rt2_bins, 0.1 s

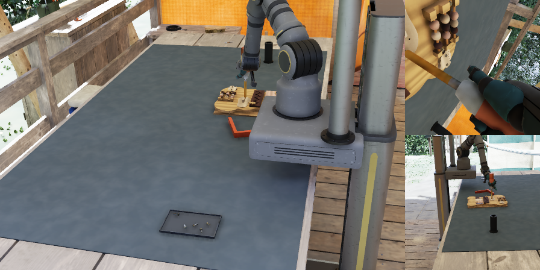R 282 -484 136, -39 -83 -40, 92 -39 -8, 0, tips 57 79 66, 17 26 67, 4 21 55. Base. Camera -45 1407 831, 25 -85 -46, -97 -26 -4

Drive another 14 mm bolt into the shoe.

0 128 127 128 128 128 128 255 128 128 128 128 128 128 128 128 128 128 128 128
